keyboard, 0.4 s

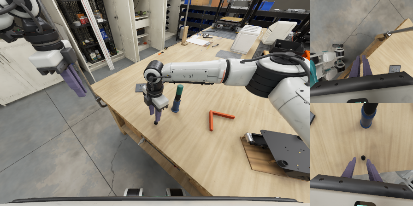R 0 448 310, 1 100 0, 56 0 -83, 42. L -289 275 305, 0 100 -1, -18 1 98, 10. Base. Head 0 48. Camera 507, 0 74 67, 100 0 0

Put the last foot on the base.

R> f14 w1
